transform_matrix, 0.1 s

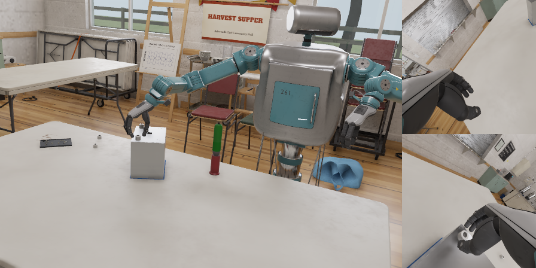R 567 -531 952, 2 4 -100, 69 -72 -1, 33, tips 15 23 124, 21 70 126, 4 71 126. L 434 261 1047, -1 0 -100, -94 34 0, 35, tips 15 -22 125, 21 -72 126, 4 -71 126. Base. Camera 1739 272 1459, -86 -38 -33, -43 90 7
right matrix: 0.724 0.689 0.019 0.567 0.688 -0.724 0.038 -0.531 0.040 -0.014 -0.999 0.952; gripper: 0.033; thumb: 0.015 0.023 0.124; index: 0.021 0.070 0.126; middle: 0.004 0.071 0.126
left matrix: -0.343 -0.939 -0.006 0.434 -0.939 0.343 -0.005 0.261 0.007 0.004 -1.000 1.047; gripper: 0.035; thumb: 0.015 -0.022 0.125; index: 0.021 -0.072 0.126; middle: 0.004 -0.071 0.126
base: 0.000 0.000 0.000

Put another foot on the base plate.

right matrix: 0.724 0.689 0.020 0.567 0.688 -0.724 0.038 -0.531 0.040 -0.014 -0.999 0.973
left thumb: 0.015 -0.021 0.125; index: 0.021 -0.071 0.126; middle: 0.004 -0.071 0.125
